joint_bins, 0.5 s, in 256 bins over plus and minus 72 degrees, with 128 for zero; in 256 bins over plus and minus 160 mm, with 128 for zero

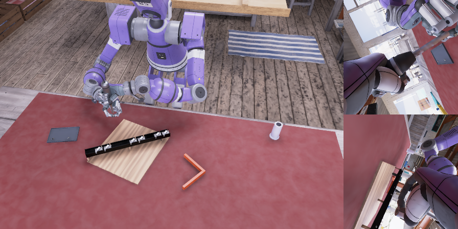R joints 25 34 -1 115 98 -53 -143, 487 -142 80, 89 38 -26, -39 92 0, 0, tips 18 39 106, 20 51 108, 6 44 65, -10 42 57. L joints 78 14 -53 105 55 -38 -85, 546 -173 220, 83 -51 -23, 52 85 -1, 0, tips 36 -65 102, 20 -36 70, 5 -35 69, -9 -32 65. Torso joints 355. Base. Camera 1408 366 1082, -70 -16 -70, -21 98 -1

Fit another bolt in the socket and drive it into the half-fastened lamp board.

128 128 128 128 128 128 128 0 128 128 128 128 128 128 128 128 128 128 128 128 137 127 124 118 144 125 117 0 128 128 128 128 129 128 128 128 128 127 128 128 128 128 128 128
